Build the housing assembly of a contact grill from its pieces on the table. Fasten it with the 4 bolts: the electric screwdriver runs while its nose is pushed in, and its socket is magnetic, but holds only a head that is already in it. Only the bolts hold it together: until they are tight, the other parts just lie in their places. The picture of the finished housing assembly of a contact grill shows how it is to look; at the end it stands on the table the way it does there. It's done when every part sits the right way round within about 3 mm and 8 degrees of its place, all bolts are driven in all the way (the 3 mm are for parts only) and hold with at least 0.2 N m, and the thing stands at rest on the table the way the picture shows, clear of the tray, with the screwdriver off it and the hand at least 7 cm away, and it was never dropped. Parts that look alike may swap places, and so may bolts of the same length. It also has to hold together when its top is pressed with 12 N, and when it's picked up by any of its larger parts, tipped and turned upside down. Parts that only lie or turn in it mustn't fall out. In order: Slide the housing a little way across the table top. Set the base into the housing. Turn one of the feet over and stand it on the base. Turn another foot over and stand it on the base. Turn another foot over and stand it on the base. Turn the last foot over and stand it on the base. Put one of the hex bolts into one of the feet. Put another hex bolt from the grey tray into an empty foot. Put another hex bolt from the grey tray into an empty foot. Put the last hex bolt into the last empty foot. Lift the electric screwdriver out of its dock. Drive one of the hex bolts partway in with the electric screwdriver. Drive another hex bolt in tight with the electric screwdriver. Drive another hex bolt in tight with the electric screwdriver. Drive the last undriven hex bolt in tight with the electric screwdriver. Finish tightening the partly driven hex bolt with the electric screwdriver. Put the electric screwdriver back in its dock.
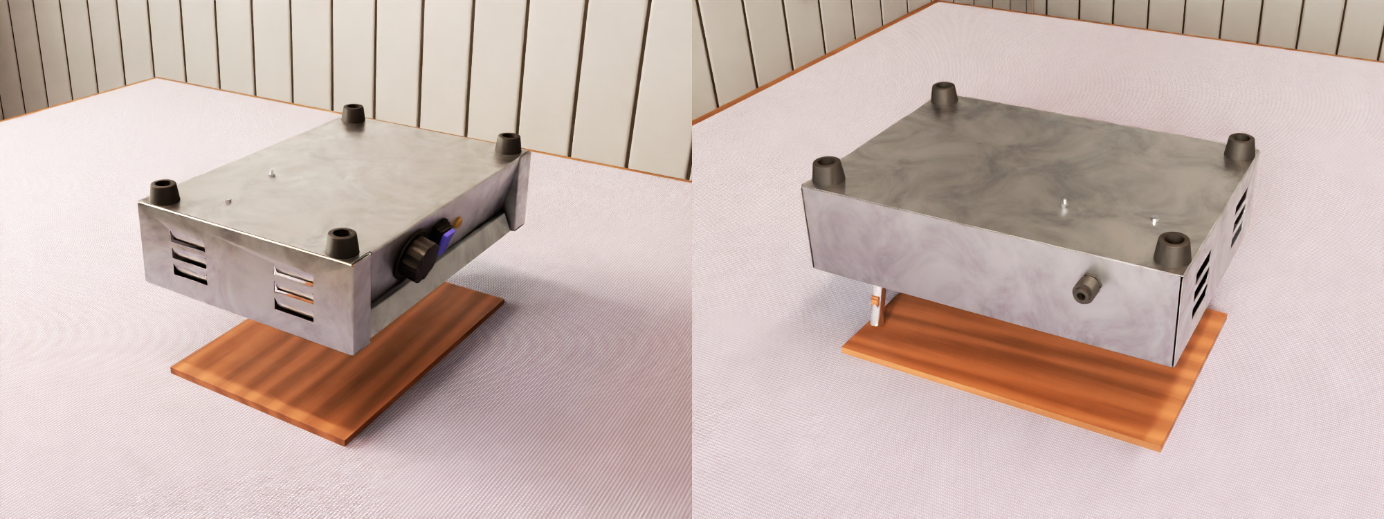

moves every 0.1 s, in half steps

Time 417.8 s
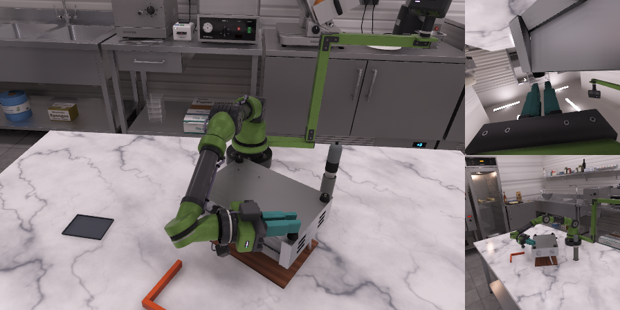C532 R537615378597511521479499598012e500588439

R506444518471492512500
R512438527455488518500
R513440532446484522500
R513444534444482522540
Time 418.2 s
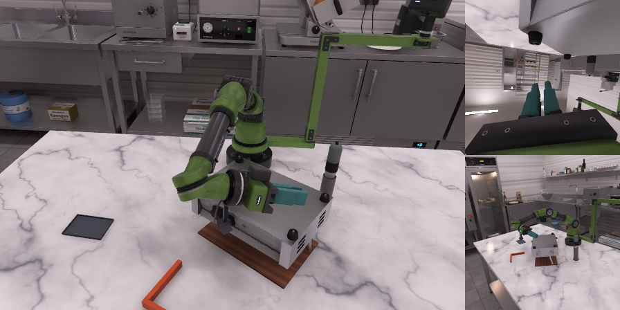C532 R540602384592533522468529590012e506572444

R512446536444478522540
R510450537446474522540
R510458537448472521540
R510464537448468519540
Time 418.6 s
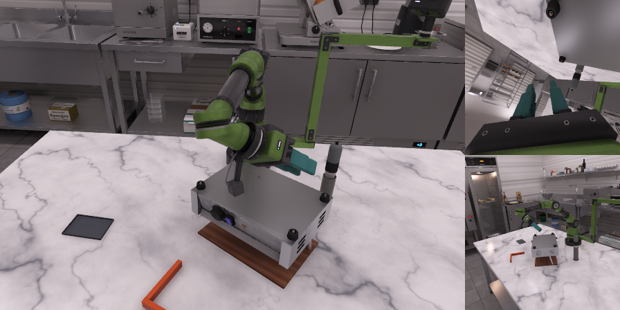C532 R542591392580556521445555563037e516557454

R512466538450464519540e550460542
R511470540453462518500
R511474540454458514500
R512478538456454512500
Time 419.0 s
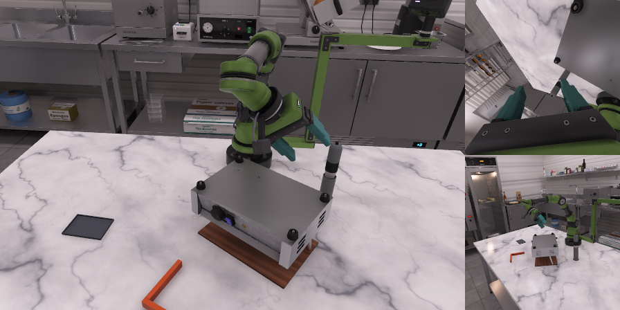C532 R544585401566573519425563521070e526549464

R512484538459452509500
R513492540460450505500
R515498540463448502500
R517504543464446498500
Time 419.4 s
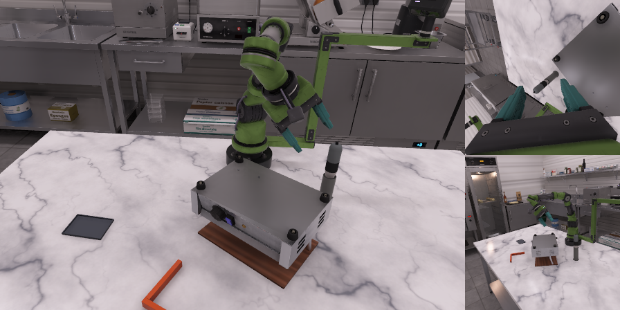C532 R548583410556580519425559472070e531544473

R516510545466446494500
R517518543467446490500
R519524543469446485500
R519530543470446481500
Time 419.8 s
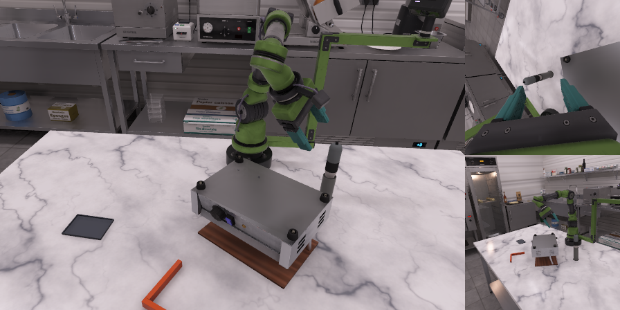C532 R552588420555580522450553431070e533540483

R519540543470448479500
R521546544471448475500e503494521
R521548544472450471500
R519554541471452467500
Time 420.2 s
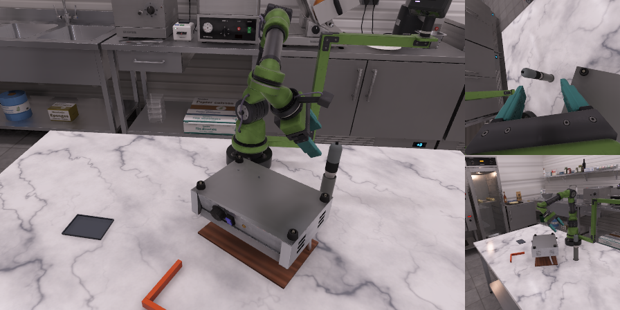C532 R556598430562574527492540409070e533538488

R518560539471454465500
R520566537470458462500
R522568538470460460500
R524566538472464463500
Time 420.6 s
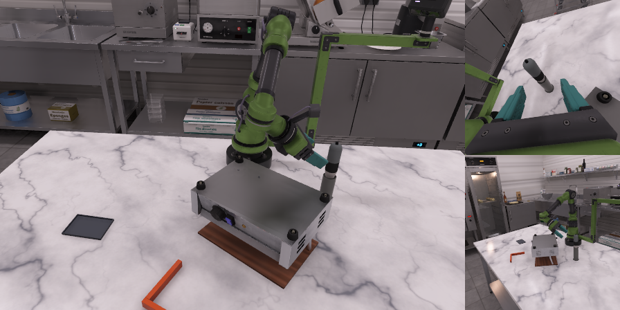C532 R561613438572561533530516406070e535539485

R528560537477472468500
R532550532485480478500
R531534526491488488500
R525520518495494495500
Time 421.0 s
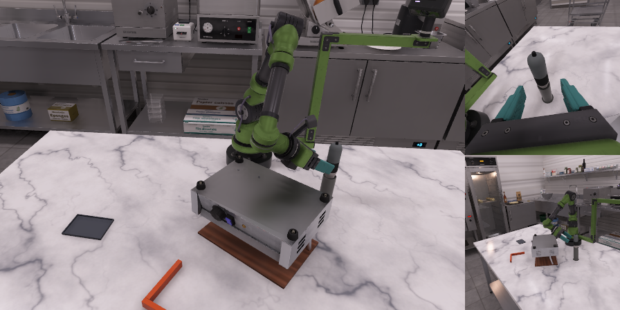C532 R567623445576553537543500410070e539542481

hold
hold
hold
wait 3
R502500500
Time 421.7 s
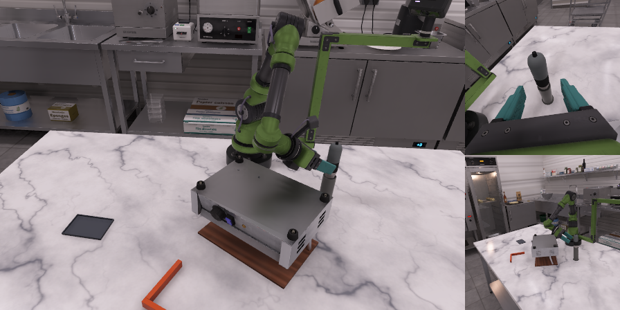C532 R568623445576553537544500410070e539542481

hold
R500500500
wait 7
R507504504
R517508508
